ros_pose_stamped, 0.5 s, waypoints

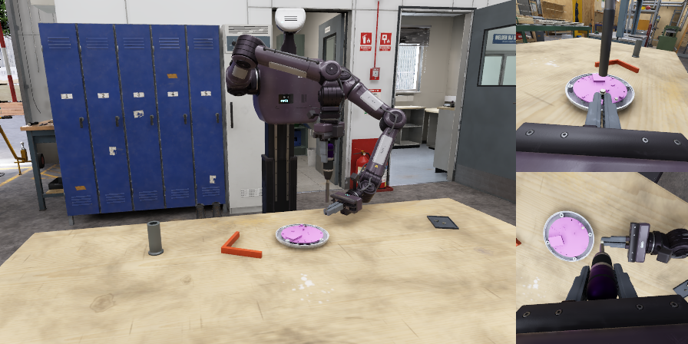R 492 21 1024, 1 0 -100, -50 86 0, 34. L 486 28 829, 42 -89 -16, -91 -42 0, 3. Base. Camera 1615 -442 1273, -95 18 -24, 19 98 -2
right_pose: {position: {x: 0.4917, y: 0.0209, z: 1.0244}, orientation: {x: -0.260, y: 0.966, z: 0.000, w: 0.003}}
right_gripper: {position: 0.0344}
left_pose: {position: {x: 0.4857, y: 0.0284, z: 0.8286}, orientation: {x: 0.642, y: -0.408, z: 0.548, w: 0.348}}
left_gripper: {position: 0.0026}
base: {forward: 0.0000, left: 0.0000, turn_left: 0.000}

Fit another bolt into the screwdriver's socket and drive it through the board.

right_pose: {position: {x: 0.4897, y: 0.0197, z: 1.0126}, orientation: {x: -0.260, y: 0.966, z: -0.001, w: 0.003}}
right_gripper: {position: 0.0000}
left_pose: {position: {x: 0.4857, y: 0.0286, z: 0.8287}, orientation: {x: 0.642, y: -0.409, z: 0.548, w: 0.348}}
left_gripper: {position: 0.0000}
